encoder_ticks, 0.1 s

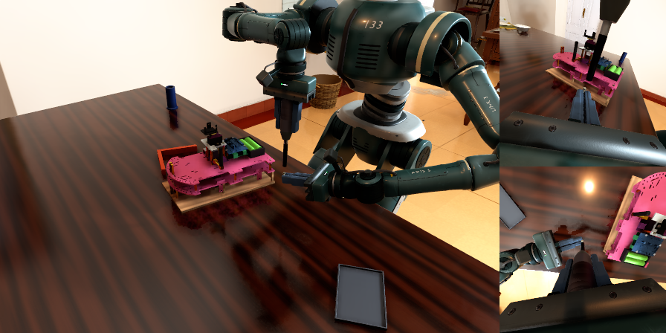R joints 97 0 -86 79 -84 95 60, 431 81 243, 0 0 -100, 34 -94 0, 31. L joints 29 57 -61 106 -34 23 -98, 432 94 99, 34 -92 -21, -94 -35 0, 2. Torso joints 369. Base. Camera 1024 696 634, -53 -68 -51, -79 62 0
3149,2050,1070,2952,1088,3128,2727,31,2383,2696,1357,3260,1662,2315,938,2,369,0,0,2048

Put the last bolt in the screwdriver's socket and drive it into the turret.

3139,2047,1062,2949,1079,3118,2726,0,2383,2696,1357,3260,1662,2314,938,0,369,0,0,2048
